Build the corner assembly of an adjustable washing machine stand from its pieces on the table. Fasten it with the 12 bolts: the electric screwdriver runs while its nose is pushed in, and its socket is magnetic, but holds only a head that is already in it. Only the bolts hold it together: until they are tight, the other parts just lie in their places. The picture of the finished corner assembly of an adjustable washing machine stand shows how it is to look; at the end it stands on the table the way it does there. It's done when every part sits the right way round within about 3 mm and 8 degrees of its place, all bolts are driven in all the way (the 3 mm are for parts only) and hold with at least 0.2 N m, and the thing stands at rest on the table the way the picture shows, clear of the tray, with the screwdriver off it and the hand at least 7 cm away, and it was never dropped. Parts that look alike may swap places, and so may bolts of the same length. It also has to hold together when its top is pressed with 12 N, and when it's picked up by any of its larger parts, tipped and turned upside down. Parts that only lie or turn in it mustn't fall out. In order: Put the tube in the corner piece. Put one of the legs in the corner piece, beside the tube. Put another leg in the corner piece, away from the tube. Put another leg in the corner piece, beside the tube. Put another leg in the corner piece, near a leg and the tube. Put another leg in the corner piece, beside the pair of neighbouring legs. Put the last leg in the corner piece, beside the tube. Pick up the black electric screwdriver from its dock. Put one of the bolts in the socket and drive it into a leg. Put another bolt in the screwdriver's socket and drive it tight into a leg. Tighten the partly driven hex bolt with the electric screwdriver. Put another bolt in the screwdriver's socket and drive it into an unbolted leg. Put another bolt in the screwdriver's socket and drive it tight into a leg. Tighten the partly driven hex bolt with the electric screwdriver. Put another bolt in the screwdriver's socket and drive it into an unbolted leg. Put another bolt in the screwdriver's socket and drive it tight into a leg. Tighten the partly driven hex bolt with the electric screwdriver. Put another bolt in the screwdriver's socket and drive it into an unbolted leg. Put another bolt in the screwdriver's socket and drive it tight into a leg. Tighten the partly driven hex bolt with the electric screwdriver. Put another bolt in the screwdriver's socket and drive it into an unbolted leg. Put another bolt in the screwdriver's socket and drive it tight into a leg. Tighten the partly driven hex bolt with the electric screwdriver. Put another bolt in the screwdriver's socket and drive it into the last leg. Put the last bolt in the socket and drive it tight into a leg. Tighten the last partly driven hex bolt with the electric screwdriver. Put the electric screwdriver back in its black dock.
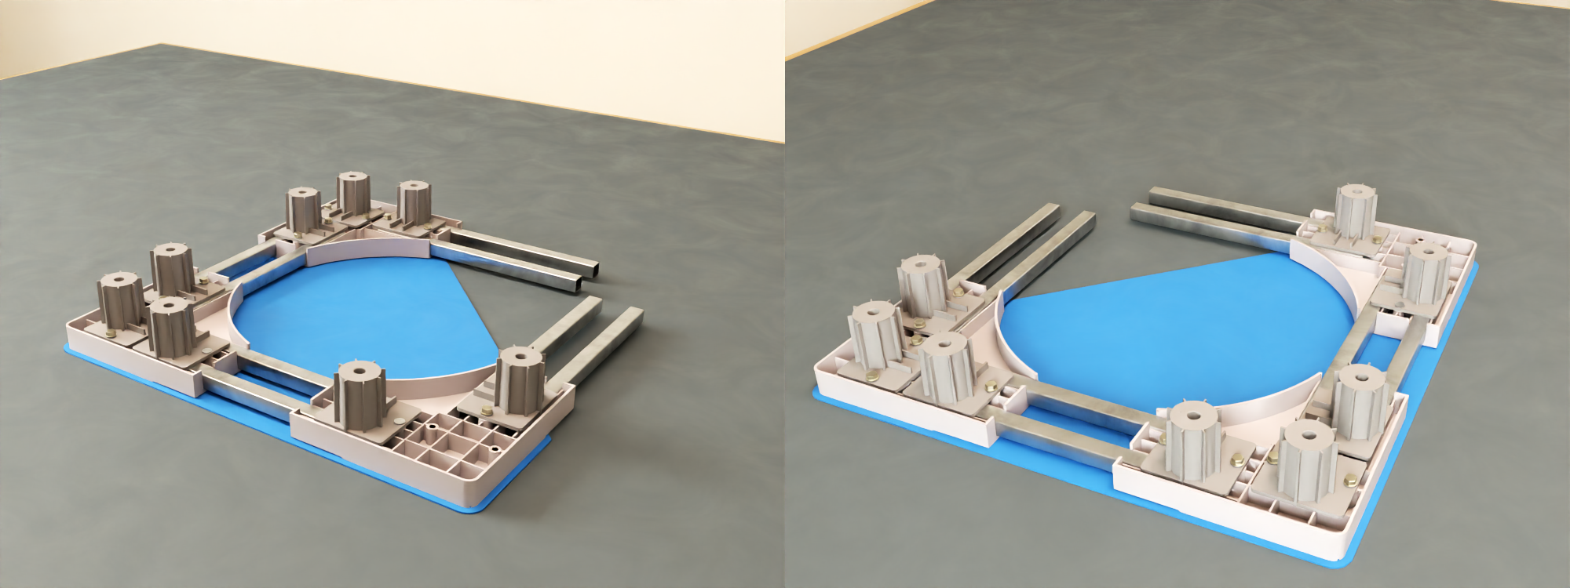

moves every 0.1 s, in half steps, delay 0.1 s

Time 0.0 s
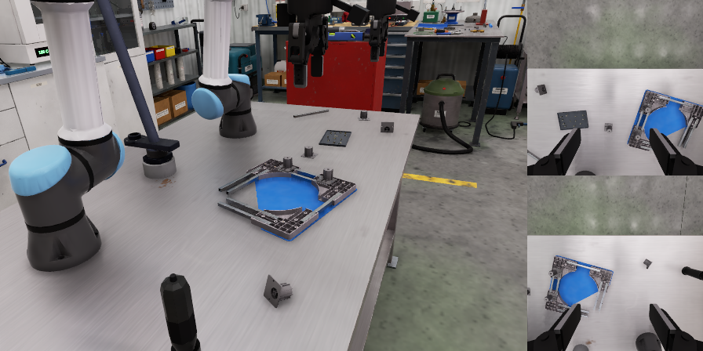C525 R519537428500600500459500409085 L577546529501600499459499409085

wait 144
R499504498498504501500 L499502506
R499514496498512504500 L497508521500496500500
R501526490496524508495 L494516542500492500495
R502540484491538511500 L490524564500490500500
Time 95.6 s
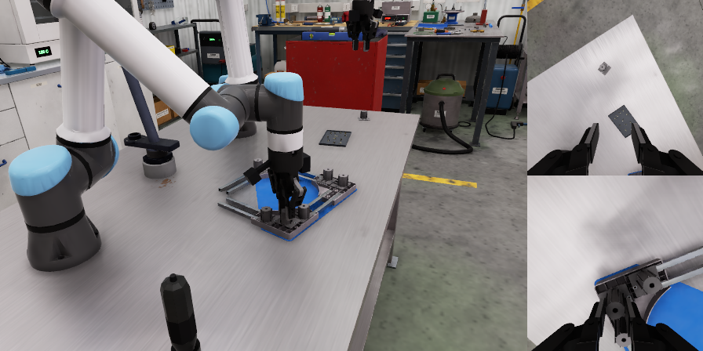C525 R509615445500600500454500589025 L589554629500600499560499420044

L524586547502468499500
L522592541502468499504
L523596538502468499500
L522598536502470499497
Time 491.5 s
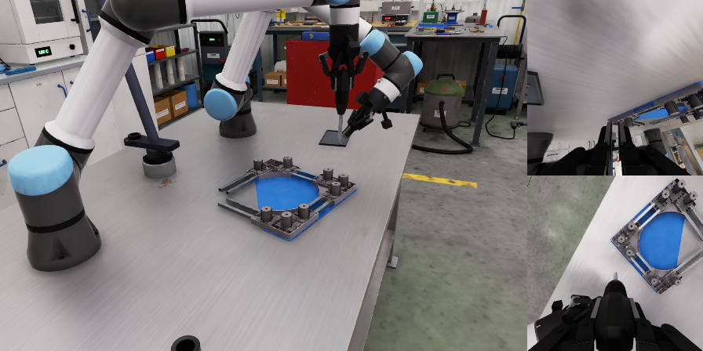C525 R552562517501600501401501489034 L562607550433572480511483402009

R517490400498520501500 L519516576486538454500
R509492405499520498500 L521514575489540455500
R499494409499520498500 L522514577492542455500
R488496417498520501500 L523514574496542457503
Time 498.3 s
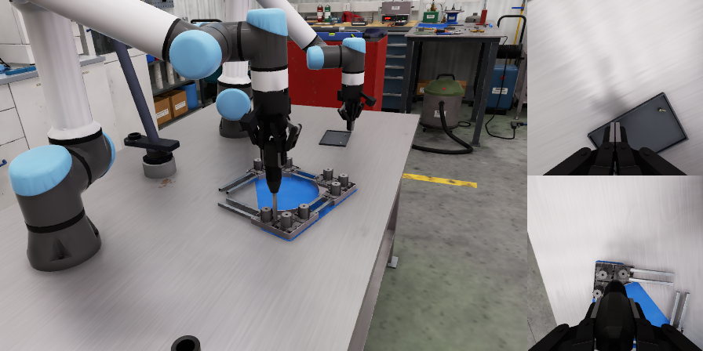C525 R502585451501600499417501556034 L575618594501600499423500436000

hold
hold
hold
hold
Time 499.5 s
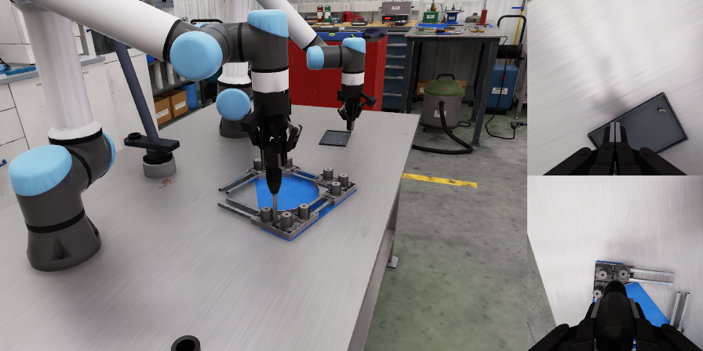C525 R502586451501600499417501556034 L575618594501600499423500436000

hold
hold
hold
hold
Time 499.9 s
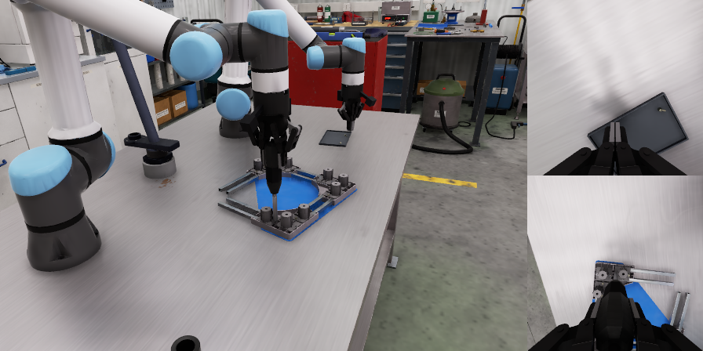C525 R502586451501600499417501556034 L575618594501600499423500436000

hold
hold
hold
hold
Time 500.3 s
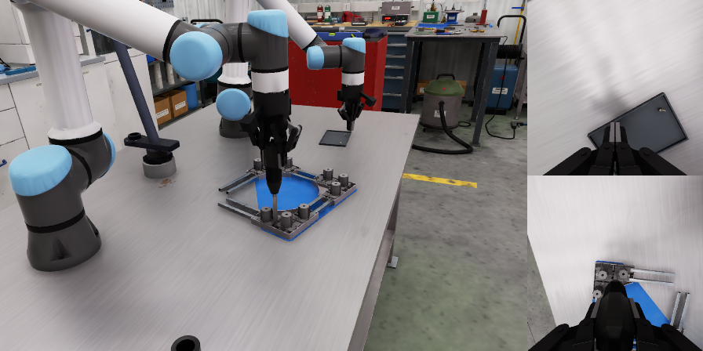C525 R502586451501600499417501556034 L575618594501600499423500436000

hold
hold
R500506500
R499508498
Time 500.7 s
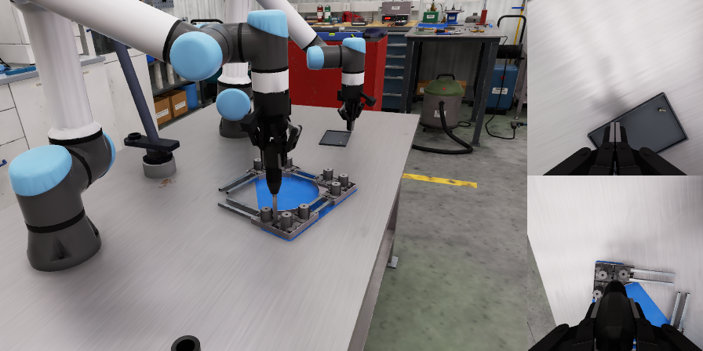C525 R502586451501600499417501556034 L575618594501600499423500436000

hold
hold
hold
hold
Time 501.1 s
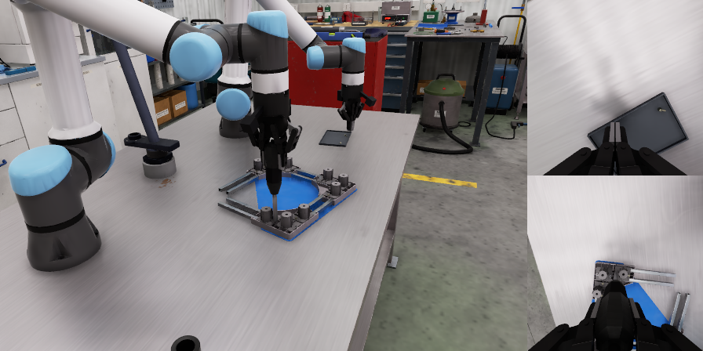C525 R502586451501600500417501556034 L575618594501600499423500436000

hold
R499508498
hold
hold
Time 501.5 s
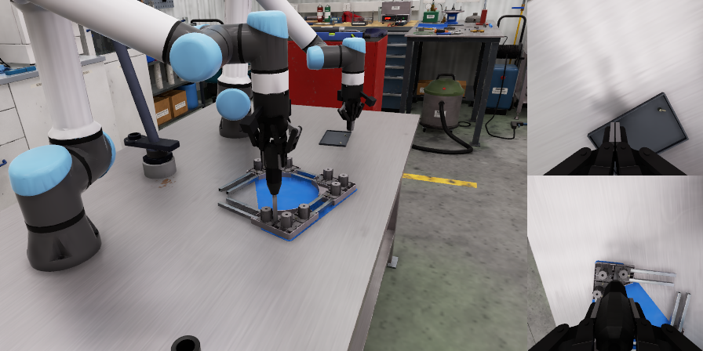C525 R502586451501600500417501556034 L575618594501600499423500436000

hold
hold
hold
hold
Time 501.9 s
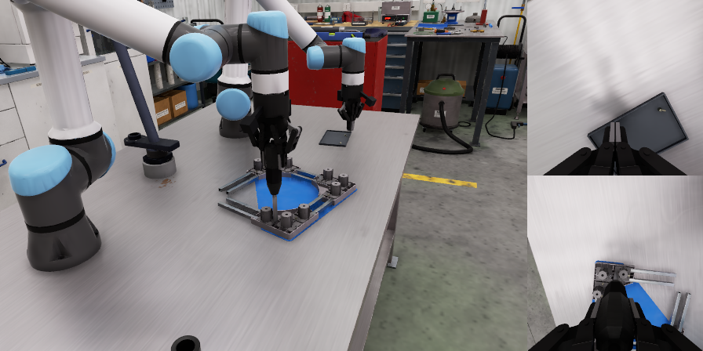C525 R502586451501600500417501556034 L575618594501600499423500436000

hold
hold
R497502499
R497496499
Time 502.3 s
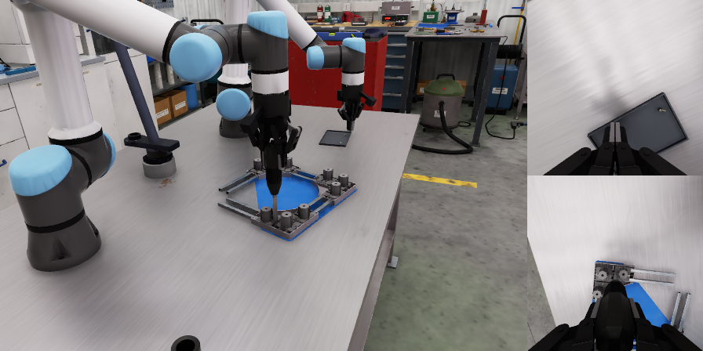C525 R502586451501600500417501556034 L575618594501600499423500436000

R499498498
hold
hold
hold
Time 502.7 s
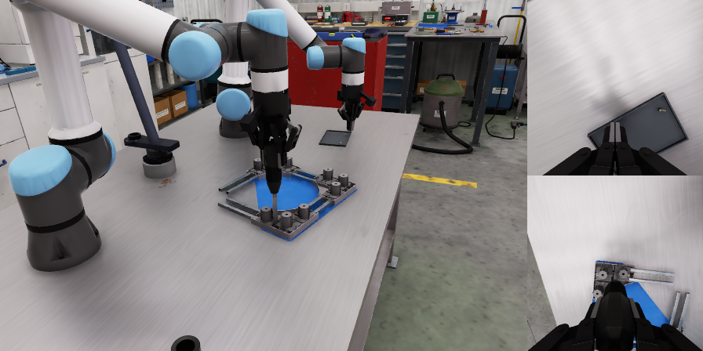C525 R502585451501600500417501556034 L575618594501600499423500436000

hold
hold
hold
hold
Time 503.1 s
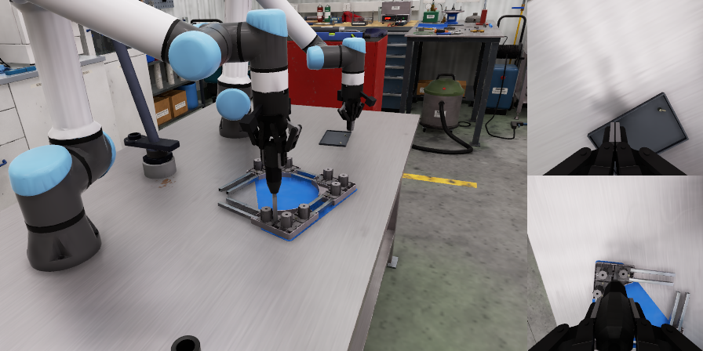C525 R502586451501600500417501556034 L575618594501600499423500436000

hold
hold
hold
hold
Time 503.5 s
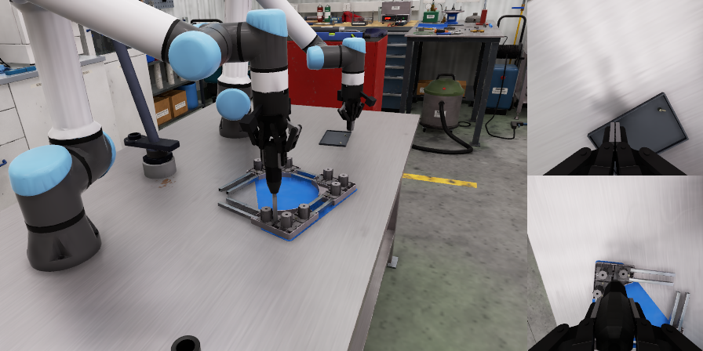C525 R502586451501600500417501556034 L575618594501600499423500436000

hold
hold
hold
hold
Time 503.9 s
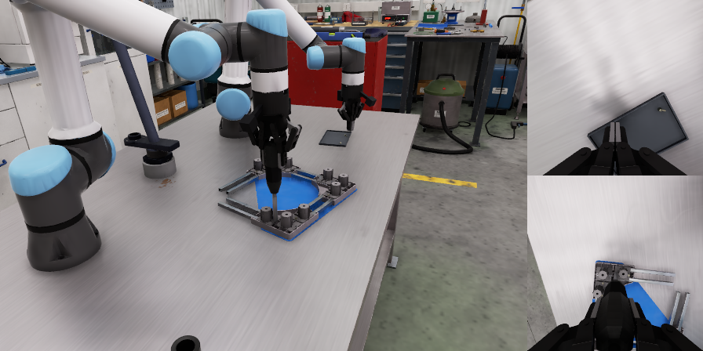C525 R502586451501600500417501556034 L575618594501600499423500436000

hold
hold
hold
hold
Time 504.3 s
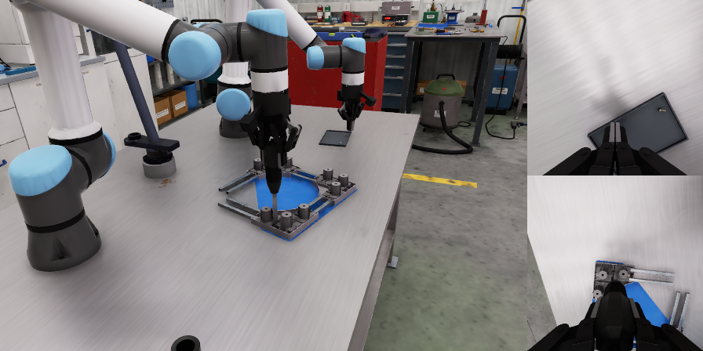C525 R502586451501600500417501556034 L575618594501600499423500436000

hold
hold
hold
hold
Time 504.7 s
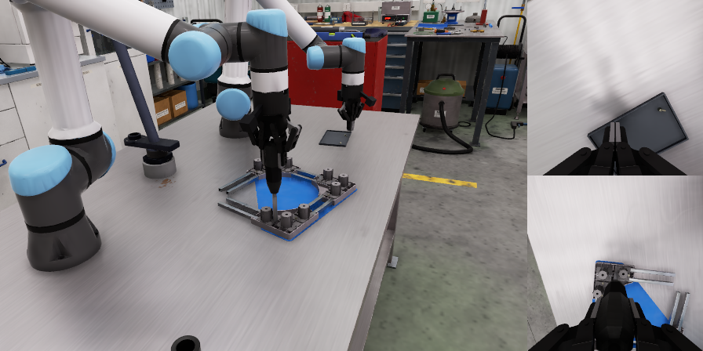C525 R502586451501600500417501556034 L575618594501600499423500436000

hold
hold
hold
hold
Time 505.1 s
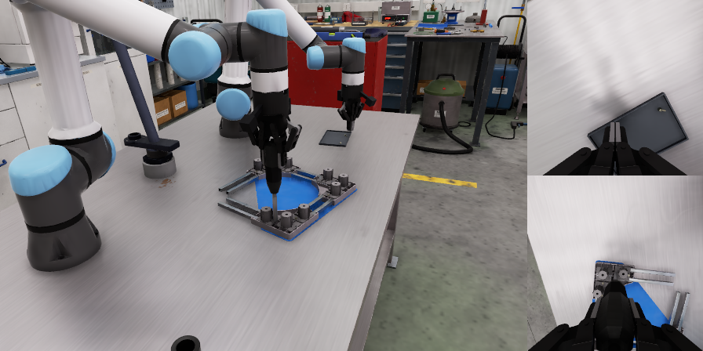C525 R502586451501600500417501556034 L575618594501600499423500436000

hold
hold
hold
hold
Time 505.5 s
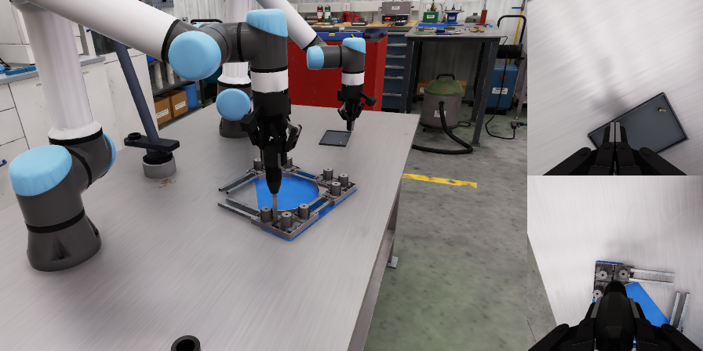C525 R502586451501600500417501556034 L575618594501600499423500436000

hold
hold
hold
hold
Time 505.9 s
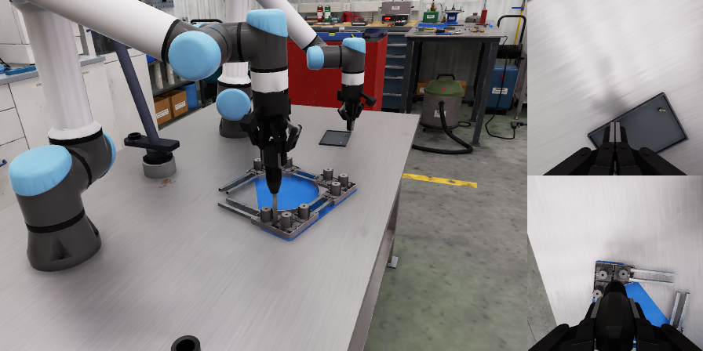C525 R502586451501600500417501556034 L575618594501600499423500436000

hold
hold
hold
hold
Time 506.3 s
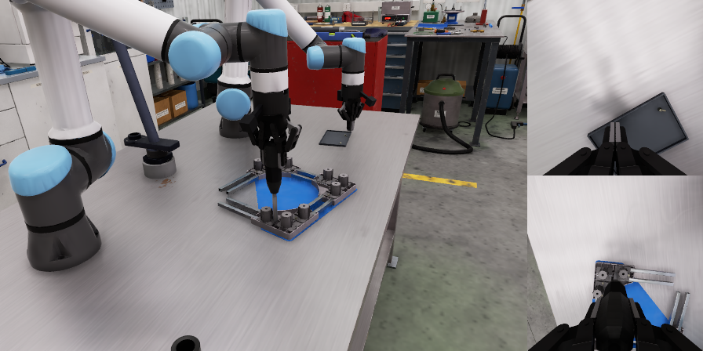C525 R502586451501600500417501556034 L575618594501600499423500436000

hold
hold
hold
hold
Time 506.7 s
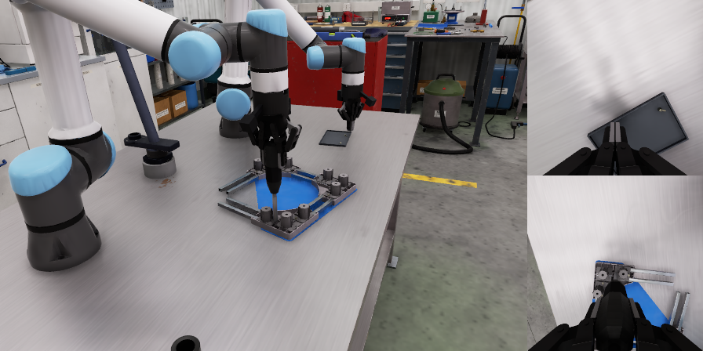C525 R502586451501600500417501556034 L575618594501600499423500436000

hold
hold
R500498500 L500502500
R500490500 L502514503
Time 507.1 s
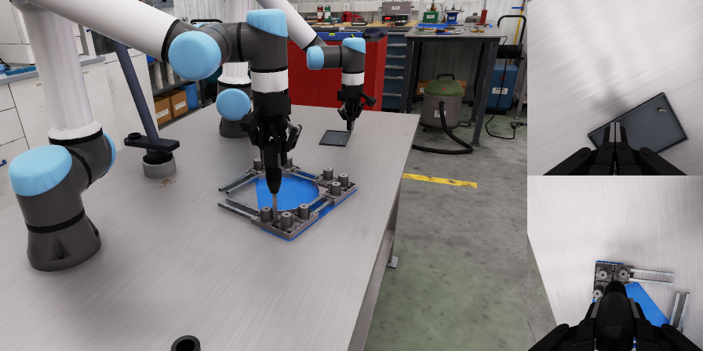C525 R502585451501600500417501556034 L575618594501600499423500436000

R501480504 L503526508
R500478522 L502528506
R497486538 L499520503
R483494535 L496512505
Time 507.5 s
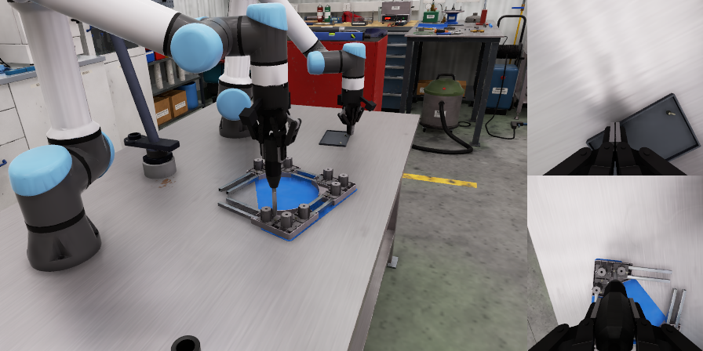C525 R502583455501600499417501556034 L575623595501600499423500436000

R469498523 L494504509502500499514
R465500509 L491500511500500500506
R471500496 L491500511
R483498492 L491502511
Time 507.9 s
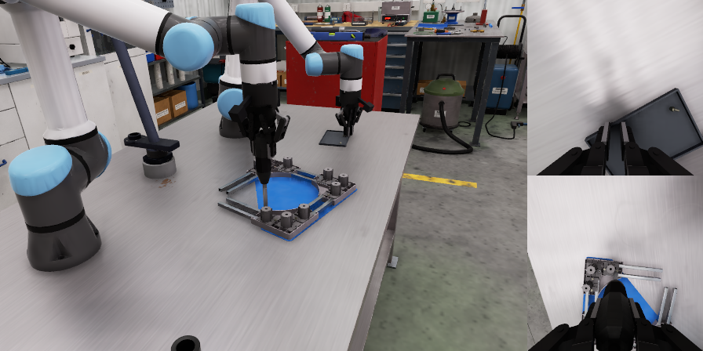C525 R496583458501600499417502556034 L574624597501600499423500436006

L491502511502500499506
L491500511
L492502510500500500500
L493500512
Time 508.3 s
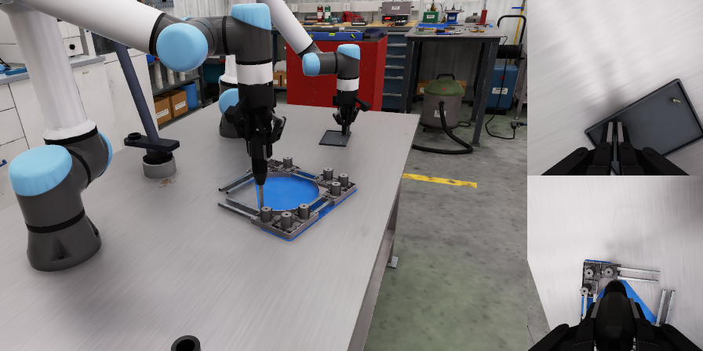C525 R495583457501600499417501556034 L572624600501600500423501436003

L492498510500500500504
L494492506
L498486501500500500504
L500480493
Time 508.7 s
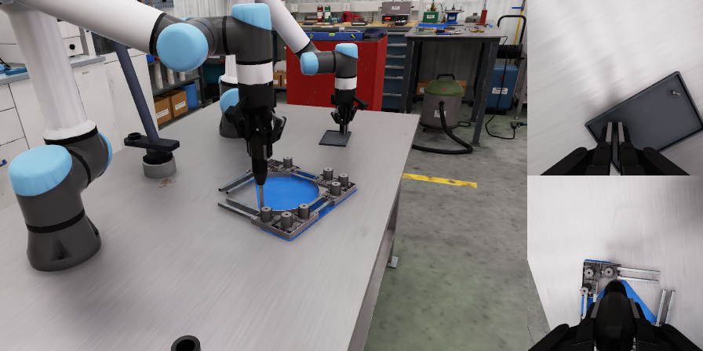C525 R495583457501600499417501556034 L571622601501600499423501436007

L499480488
hold
hold
L500500500
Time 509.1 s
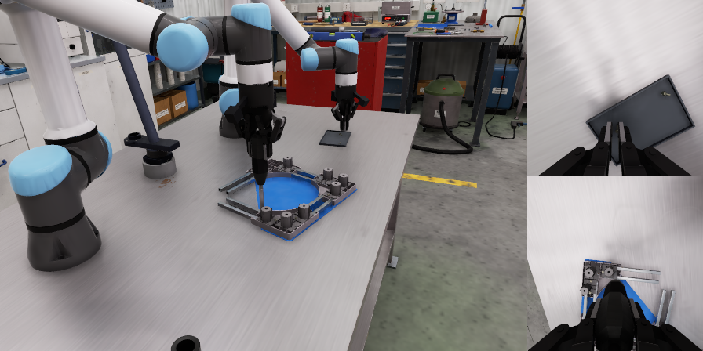C525 R495583457501600499417501556034 L571619600501600500423501436008

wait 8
R501500502
R502504503
R502506503500494500500
R499504503500468500500
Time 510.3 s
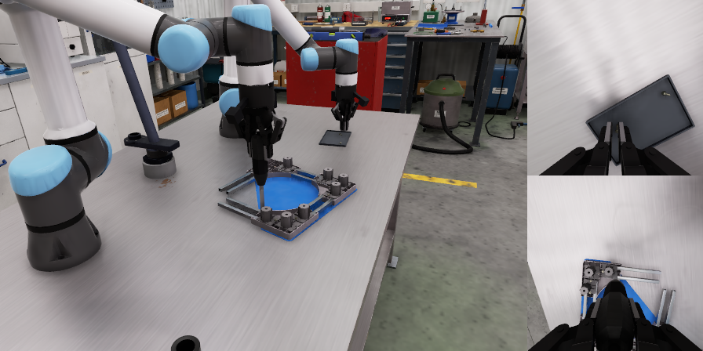C525 R495584458501600499416501555034 L571619600501600500423501436008

R498502501500444500500
R499500498500432500500
R501500497500428500500
R502500499500428500500
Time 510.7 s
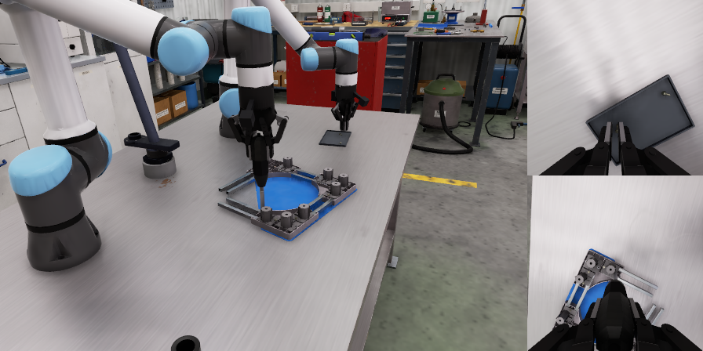C525 R495584458501600500401501517034 L571619600501600500423501436008

R503498501500428500500
R499498503502428499500
R494500502502428499500
R495500496500428500500
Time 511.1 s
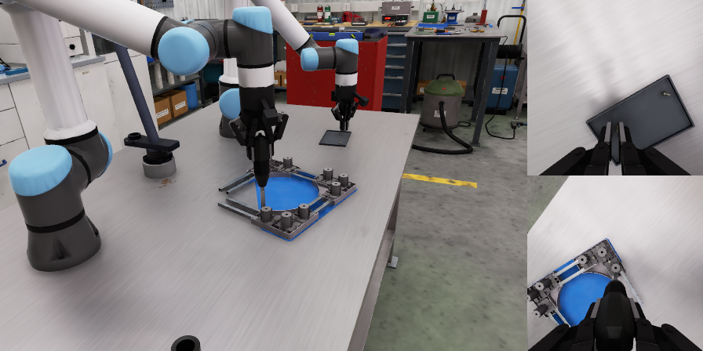C525 R495584458501600501408501462034 L571619600501600500423501436008

R501500494500434500500
R504500499500452500500
R503500505500478500500
R499500506500522500500
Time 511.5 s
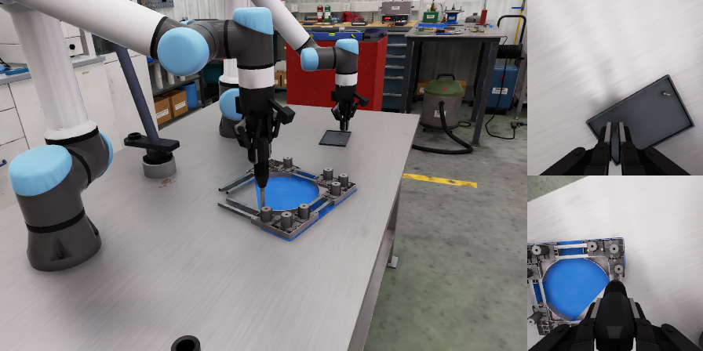C525 R495585457500600501431501427034 L571619600501600500423501436008

R495500503502562499500
R497498499502582499500
R502500496503582501500
R504500499503578501500
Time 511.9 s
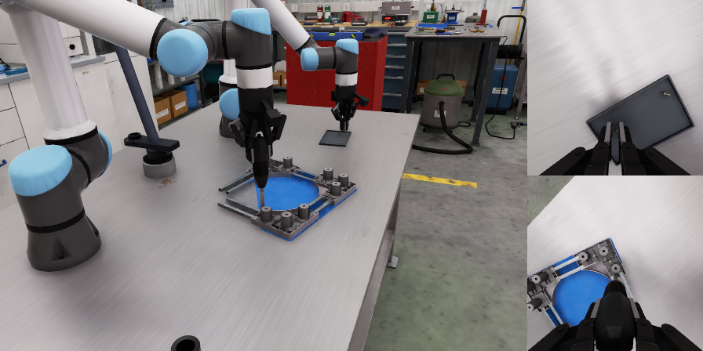C525 R495585457501600500406501466034 L571619600501600499423501436008

R502500503500578500500
R499500503499578498500
R500500500502576499500
R500500500502572499500
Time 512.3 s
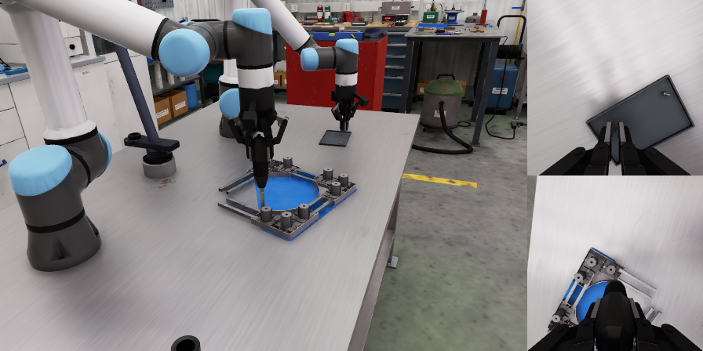C525 R495585458501600499405501531034 L571619600501600500423501436008

R500500500502560499500
R500500500502534499500
hold
R500500500500502500500
